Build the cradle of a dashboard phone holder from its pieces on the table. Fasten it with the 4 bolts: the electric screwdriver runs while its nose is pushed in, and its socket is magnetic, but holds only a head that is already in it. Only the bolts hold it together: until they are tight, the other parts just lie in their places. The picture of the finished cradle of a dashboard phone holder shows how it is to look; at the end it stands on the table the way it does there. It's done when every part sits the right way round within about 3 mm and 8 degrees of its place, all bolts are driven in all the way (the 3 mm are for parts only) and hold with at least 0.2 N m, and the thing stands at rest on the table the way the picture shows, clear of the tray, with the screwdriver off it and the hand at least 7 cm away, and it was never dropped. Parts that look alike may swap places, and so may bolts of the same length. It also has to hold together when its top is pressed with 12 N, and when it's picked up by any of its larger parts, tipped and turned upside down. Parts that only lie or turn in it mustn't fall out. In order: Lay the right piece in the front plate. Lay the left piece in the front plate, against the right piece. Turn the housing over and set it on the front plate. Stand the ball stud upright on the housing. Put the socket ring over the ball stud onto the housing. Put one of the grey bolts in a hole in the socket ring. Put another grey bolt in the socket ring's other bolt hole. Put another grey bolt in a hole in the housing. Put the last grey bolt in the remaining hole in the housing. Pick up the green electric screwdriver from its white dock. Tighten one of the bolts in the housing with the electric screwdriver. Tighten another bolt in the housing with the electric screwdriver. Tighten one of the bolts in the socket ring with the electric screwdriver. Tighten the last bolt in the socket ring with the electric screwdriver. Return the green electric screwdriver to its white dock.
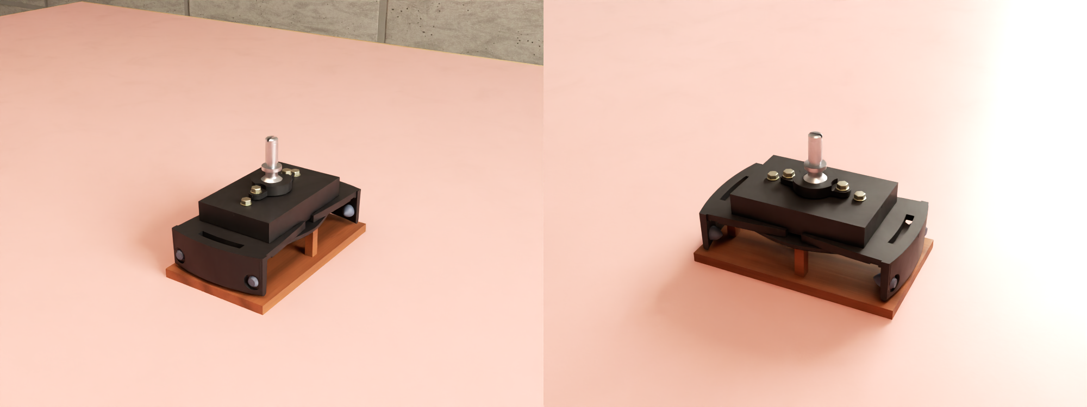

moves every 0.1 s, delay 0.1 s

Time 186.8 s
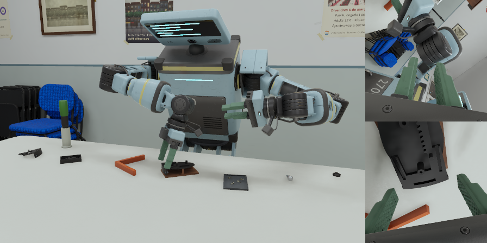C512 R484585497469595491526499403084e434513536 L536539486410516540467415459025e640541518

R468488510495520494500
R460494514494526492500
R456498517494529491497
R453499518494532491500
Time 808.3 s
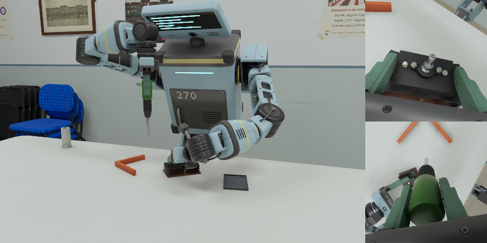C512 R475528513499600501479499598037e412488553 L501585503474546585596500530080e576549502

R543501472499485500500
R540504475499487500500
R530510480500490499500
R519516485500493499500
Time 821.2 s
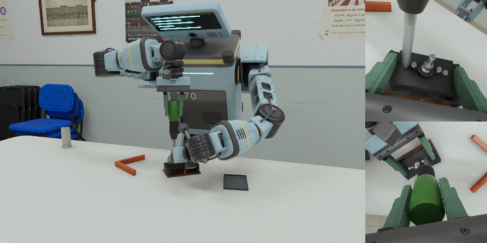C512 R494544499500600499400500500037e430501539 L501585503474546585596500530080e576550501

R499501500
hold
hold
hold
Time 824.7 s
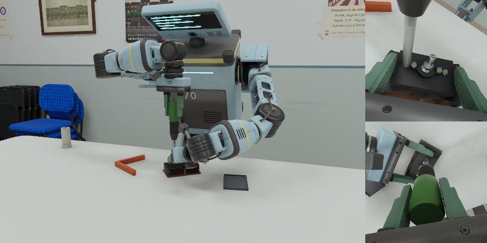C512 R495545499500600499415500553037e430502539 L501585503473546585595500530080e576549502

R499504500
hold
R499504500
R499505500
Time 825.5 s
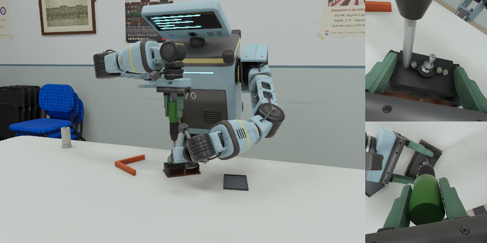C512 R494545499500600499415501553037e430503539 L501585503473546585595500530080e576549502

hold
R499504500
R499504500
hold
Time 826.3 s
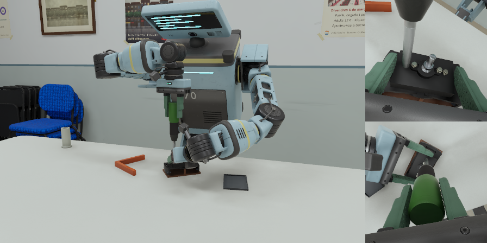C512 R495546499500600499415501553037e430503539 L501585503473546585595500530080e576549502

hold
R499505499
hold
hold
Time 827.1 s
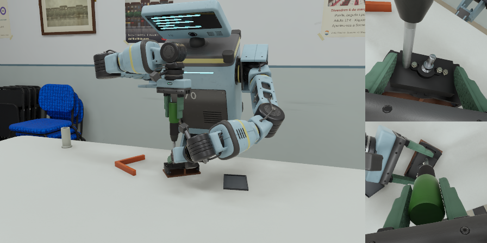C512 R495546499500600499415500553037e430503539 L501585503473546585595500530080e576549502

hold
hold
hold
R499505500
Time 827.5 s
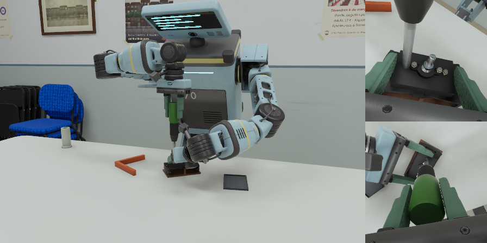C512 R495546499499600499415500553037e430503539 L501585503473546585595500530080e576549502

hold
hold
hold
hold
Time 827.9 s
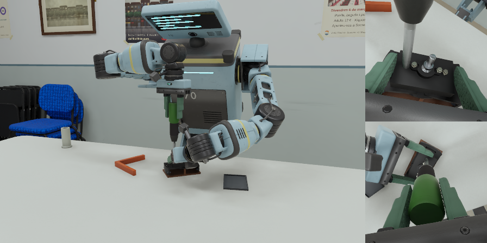C512 R495546499500600499415500553037e430503539 L501585503473546585595500530080e576549502

hold
hold
R499505500
hold
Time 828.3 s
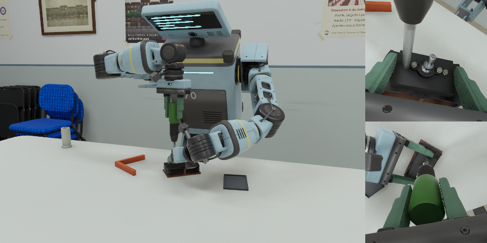C512 R495546499500600499415500553037e430503539 L501585503473546585595500530080e576549502

hold
hold
hold
hold
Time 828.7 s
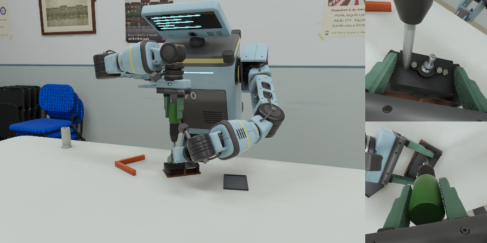C512 R495546499500600499415500553037e430503539 L501585503473546585595500530080e576549502

hold
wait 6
Re503522497
hold
hold
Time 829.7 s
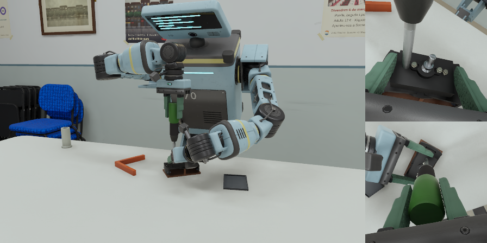C512 R495546499500600499415500553037e430508538 L501585503473546585595500530080e577550501

R499505499 L500505499
hold
hold
L500506499
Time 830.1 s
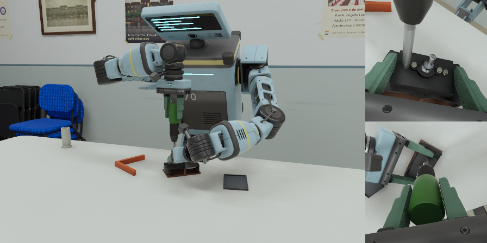C512 R495546499500600499415500553037e431508538 L501585503474546585595500530080e577550501

hold
hold
hold
hold
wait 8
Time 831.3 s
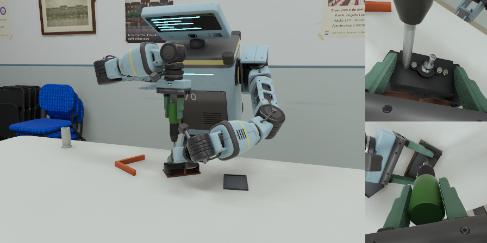C512 R495546499500600499415500553037e430508538 L501585503474546585596500530080e577550501

hold
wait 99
R499501500
R499495500e499490501
R499489499e499480501
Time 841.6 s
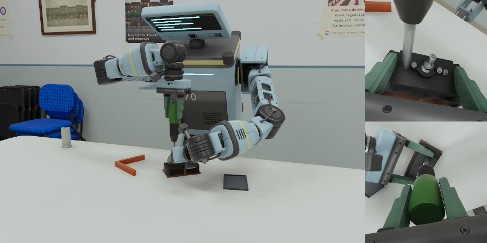C512 R494546499500600499415500553037e430506539 L501585503474546585596500529080e577550501

R499483499e501474502 Le501501500
R500478499e502474503
R501478499 L500505500e499498502
R502484500e502488501
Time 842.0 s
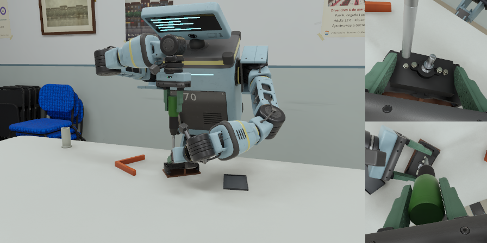C512 R494538499499600500415499553037e431497539 L501585503474546585596500529080e576550501

R505484500 L501506500
R511487501
R518496504
R521498506
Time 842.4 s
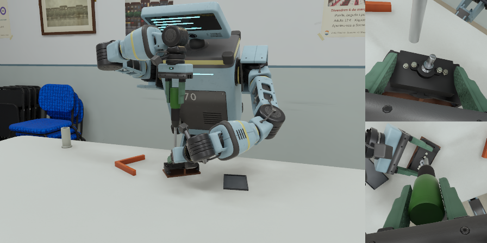C512 R498533500499600500415499553037e435494538 L501585503474546585596500529080e577550501

R520499506
R517502505
R513506503
R507510502
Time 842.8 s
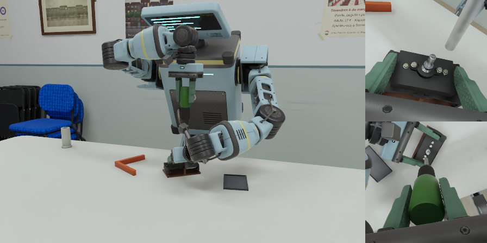C512 R506534502499600500415499553037e440494537 L501585503474546585596500529080e577550501

R502513501
R499514499
R499514499
R500511499
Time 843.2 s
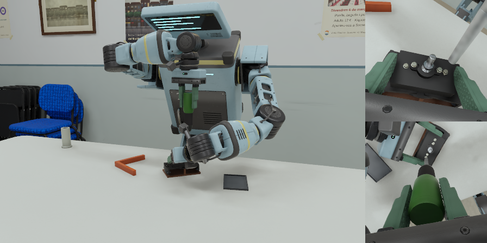C512 R507540503499600500415499553037e439497536 L501585503474546585596500530080e577550501

R501508499
R501504500
hold
hold
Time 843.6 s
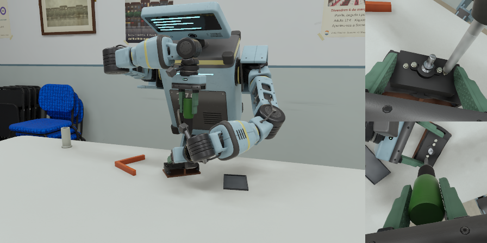C512 R507543503499600500415499553037e439498536 L501585503474546585596500530080e577550501

hold
hold
hold
R500500499
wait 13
R500499500
R500499501
hold
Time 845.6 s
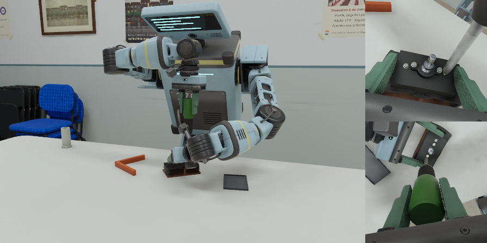C512 R507543503499600500415499553037e439498536 L501585503474546585596500530080e577550501

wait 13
R500500500
hold
R500501499
R500502499
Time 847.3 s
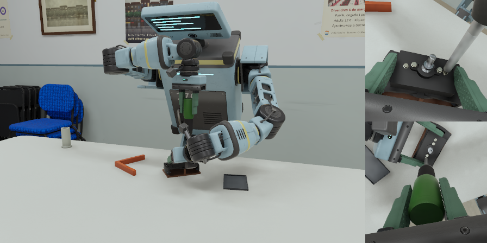C512 R507543503499600500415499553037e439498536 L501585503474546585596500530080e577550501

hold
R500501500
R500501500500494500500
R500501500500486500500
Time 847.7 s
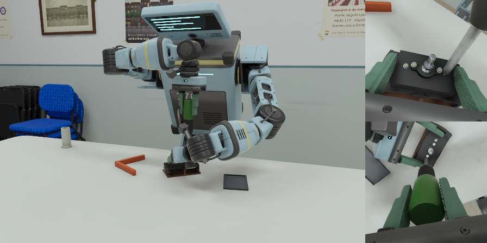C512 R507544503499600499413499550037e439499536 L501585503474546585596500530080e577550501

R500501499500483500500
R500501499500482500500
R500501499501482500500
R500501500500482500500
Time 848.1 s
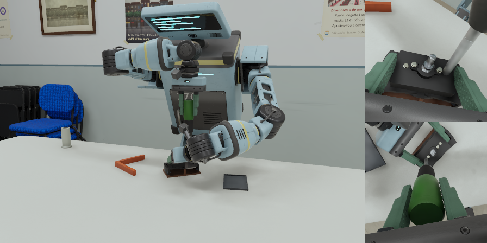C512 R508544503500600499403500524037e439500536 L501585503474546585596500530080e577550501

R500501500500482500500
R500501499500483500500
R500501499501489500500
R500501499500496500500
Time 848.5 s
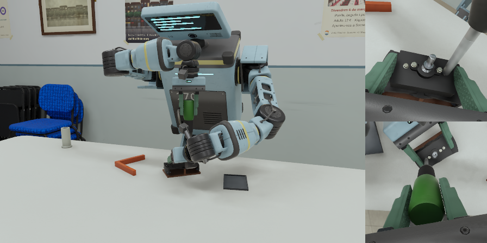C512 R508544503500600499400500500037e439500536 L501585503474546585596500530080e577550501

hold
R500501500500500500500
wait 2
R500501499e501505499
hold
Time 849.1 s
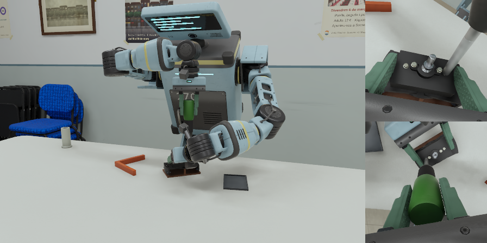C512 R508544503500600499400500500037e439501536 L501585503473546585595500530080e577550501

hold
L500505500
R500500499
hold
L501506500
R500501500500500500500
hold
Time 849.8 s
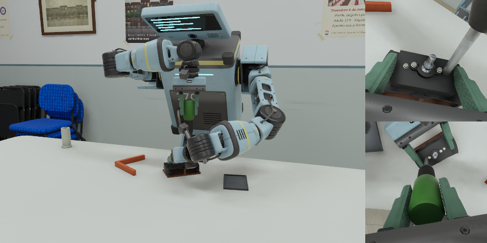C512 R508544503500600499400500500037e439502536 L501585503473546585595500530080e577550501

R500502499
R500503499
R500504499
R500504500
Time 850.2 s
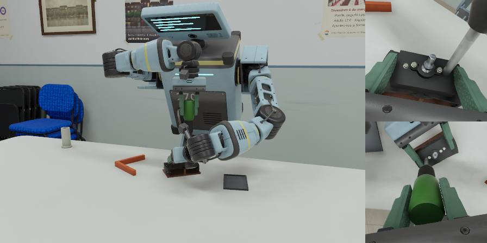C512 R508545503500600499400500500037e439502536 L501585503473546585595500530080e577550501

hold
R500504499
hold
R500504499
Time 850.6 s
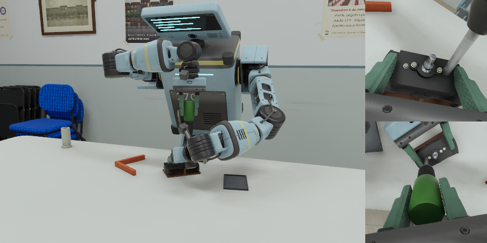C512 R508545503500600499400500500037e439502536 L501585503473546585595500530080e577550501

hold
R500504500
hold
R500504499
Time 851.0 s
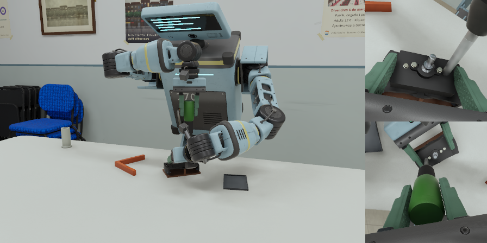C512 R508545503500600499400500500037e439502536 L501585503473546585595500530080e577550501

hold
R500505499
hold
hold
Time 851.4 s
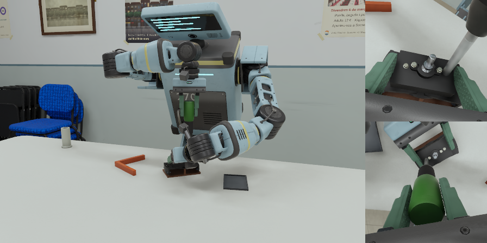C512 R508546503500600499400500500037e439502536 L501585503473546585595500530080e577550501

hold
hold
hold
hold
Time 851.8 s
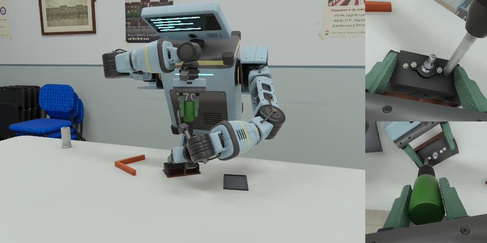C512 R508546503500600499400500500037e439502535 L501585503473546585595500530080e577550501

R500505500
hold
R499504499
hold
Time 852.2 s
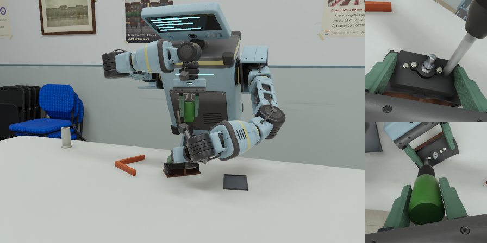C512 R508546503500600499400500500037e439502536 L501585503473546585595500530080e577550501

R500504499
hold
R500505499
hold
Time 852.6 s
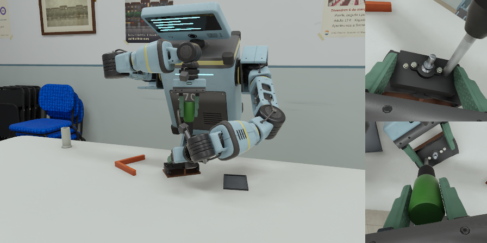C512 R508546503500600499400500500037e439502536 L501585503473546585595500530080e577550501

hold
hold
hold
hold
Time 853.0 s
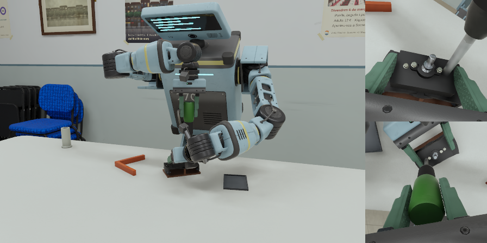C512 R508546503500600499400500500037e439503535 L501585503473546585595500530080e577550501

hold
hold
hold
R500505500
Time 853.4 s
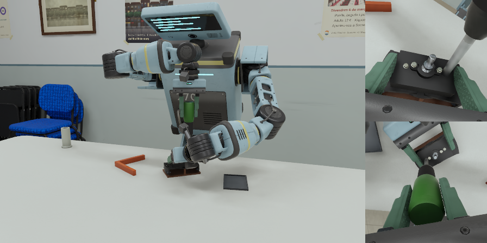C512 R508546503500600499400500500037e439503536 L501585503473546585595500530080e577550501

hold
hold
R500504499
hold
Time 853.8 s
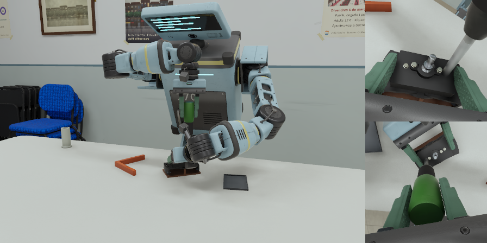C512 R508546503500600499400500500037e439503536 L501585503473546585595500530080e577550501

hold
R500505499
hold
hold
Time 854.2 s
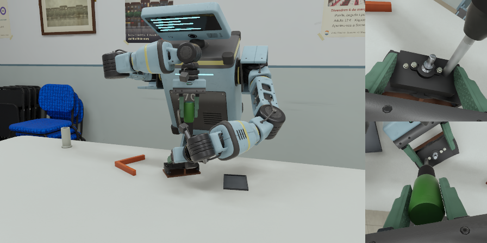C512 R508546503500600499400500500037e439503535 L501585503473546585595500530080e577550501

hold
hold
R500504500
hold
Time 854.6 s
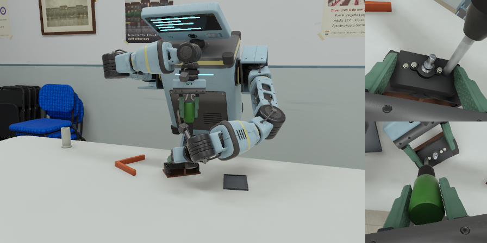C512 R508546503500600499400500500037e439503536 L501585503473546585595500530080e577550501

hold
hold
hold
hold
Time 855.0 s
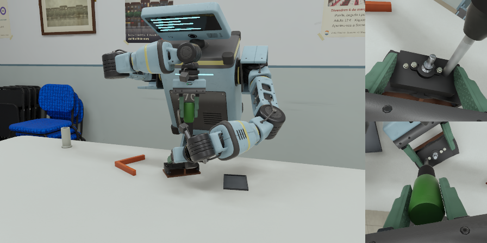C512 R508546503500600499400500500037e439503536 L501585503473546585595500530080e577550501

Re501514499
hold
hold
hold
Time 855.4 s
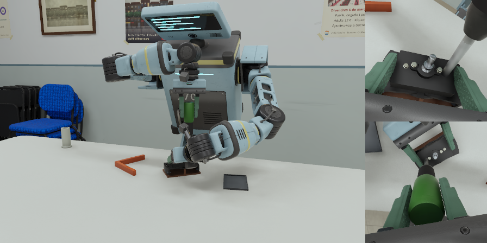C512 R508546503500600499400500500037e439506535 L501585503473546585595500530080e577550501

hold
hold
hold
hold
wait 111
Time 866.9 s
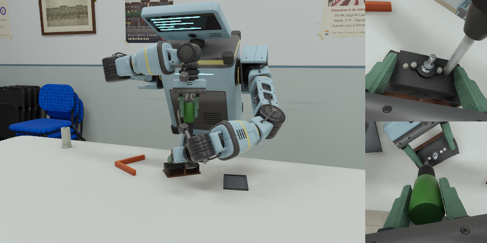C512 R508546503500600499400500500037e439506535 L501585503473546585595500530080e577550501

hold
R500502499
R499499500e499495501
R499493500e498487501
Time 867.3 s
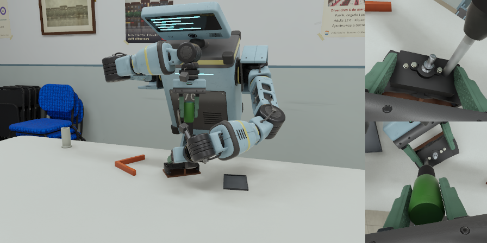C512 R508546503500600499400500500037e439505535 L501585503473546585595500530080e577550501

R499487500e499482502 Le501503500
R498482498
R495481495
R493490494 L500505500
